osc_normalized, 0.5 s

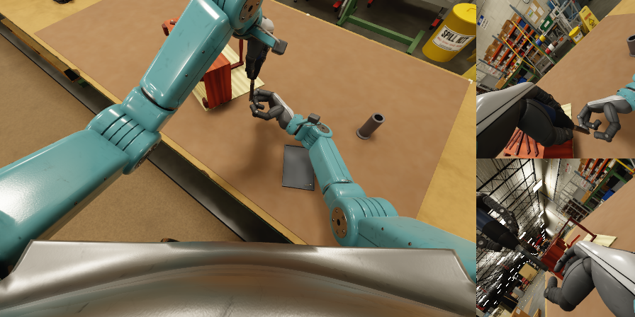R 549 -19 893, -11 98 16, 99 11 0, 4, tips 18 33 107, 19 61 107, 7 43 74. L 561 -29 1016, 6 7 -100, -90 43 -3, 24, tips 19 -17 125, 24 -58 126, 5 -55 125. Base. Camera 129 1 1353, 46 1 -89, 2 -100 0

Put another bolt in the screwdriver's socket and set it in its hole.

[0.000, 0.000, 0.000, 0.000, 0.000, 0.000, 0.91, 0.000, 0.000, 0.000, 0.000, 0.000, 0.000, 0.000, 0.000, 0.000, -0.002, 0.002, 0.081, 0.000, 0.000, 0.000, 0.80, -0.008, 0.000, 0.000, 0.000, 0.000, 0.000, 0.000, 0.000, 0.000, 0.000, 0.000, 0.000]
